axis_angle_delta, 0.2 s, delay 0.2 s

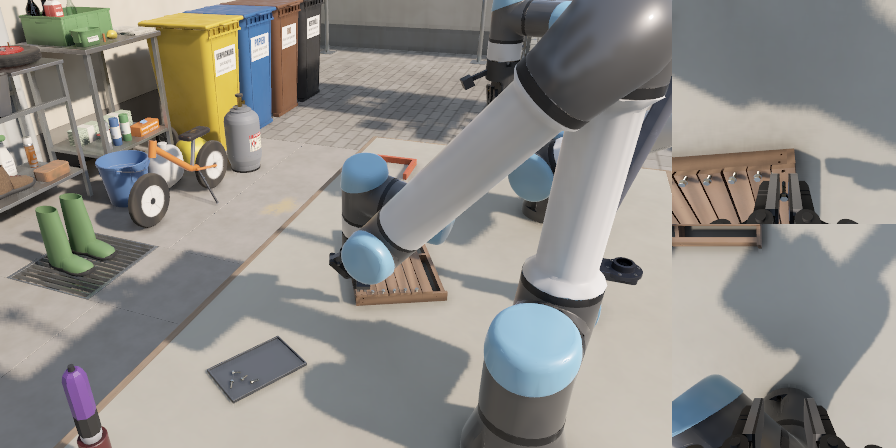R 219 -331 1023, -1 0 -100, 45 -89 0, 30. L 387 164 831, 11 -28 -95, 93 36 0, 6. Camera 72 1046 1454, 34 -82 -47, -93 -38 -2

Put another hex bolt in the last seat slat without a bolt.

left position: 0.0 -0.1 -0.4; rotation: 0.52 0.65 0.55 0.1; gripper: 0.0
